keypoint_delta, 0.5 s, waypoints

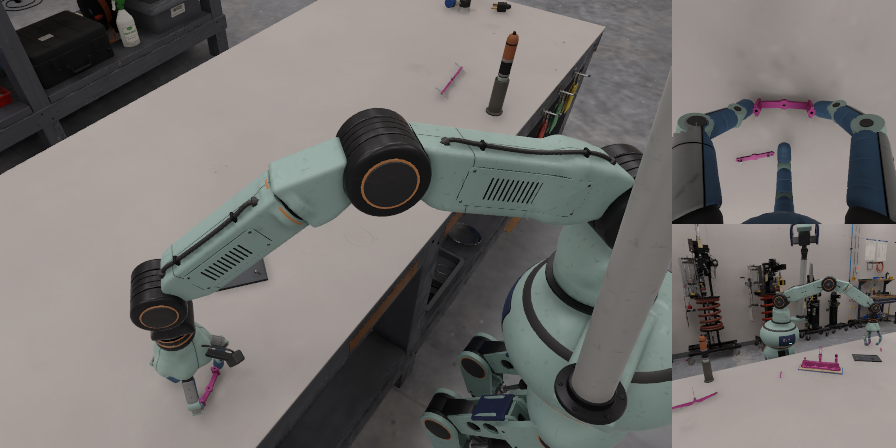R -244 812 400, -1 100 0, -69 -1 -73, 69, tips 0 -46 146, 38 24 146, -32 19 145. Base. Camera 836, 0 73 69, 100 1 0

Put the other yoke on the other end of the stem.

R501473500490501489510501511t500505499i496493499m500500500 B500500500
